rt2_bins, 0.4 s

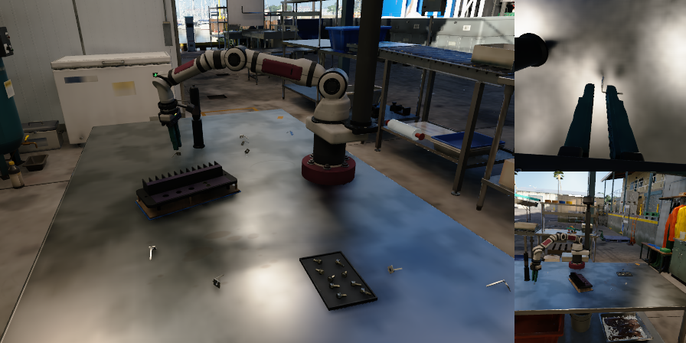R 449 -343 41, -10 -15 -98, 54 82 -18, 14. Camera 518 965 480, -25 -88 -40, -96 29 -2

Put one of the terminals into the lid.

0 128 127 120 128 128 128 210
